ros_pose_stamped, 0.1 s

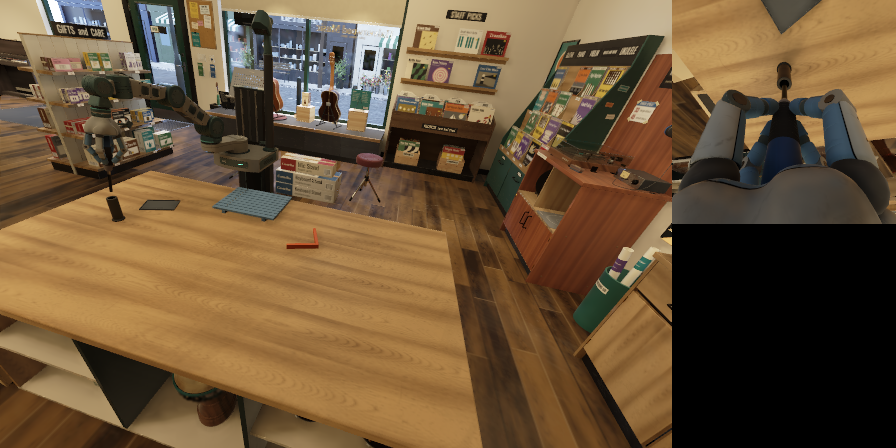R 748 -139 259, 17 -3 -98, 83 55 12, 26, tips 0 -23 156, 23 0 155, 0 22 156, -22 0 156. Base. Camera 1580 959 695, -84 -16 -51, -24 96 10
pose: {position: {x: 0.7477, y: -0.1392, z: 0.2589}, orientation: {x: 0.474, y: 0.876, z: 0.027, w: 0.083}}
gripper: {position: 0.0256}
thumb: {thumb_x: 0.0000, thumb_y: -0.0227, thumb_z: 0.1559}
index: {index_x: 0.0229, index_y: 0.0000, index_z: 0.1552}
middle: {middle_x: 0.0000, middle_y: 0.0219, middle_z: 0.1562}
ring: {ring_x: -0.0216, ring_y: 0.0000, ring_z: 0.1562}
base: {forward: 0.0000, left: 0.0000, turn_left: 0.000}

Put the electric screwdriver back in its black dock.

pose: {position: {x: 0.7488, y: -0.1392, z: 0.2503}, orientation: {x: 0.474, y: 0.876, z: 0.027, w: 0.083}}
gripper: {position: 0.0114}
thumb: {thumb_x: -0.0010, thumb_y: -0.0183, thumb_z: 0.1540}
index: {index_x: 0.0099, index_y: -0.0015, index_z: 0.1492}
middle: {middle_x: -0.0040, middle_y: 0.0124, middle_z: 0.1517}
ring: {ring_x: -0.0116, ring_y: -0.0020, ring_z: 0.1517}
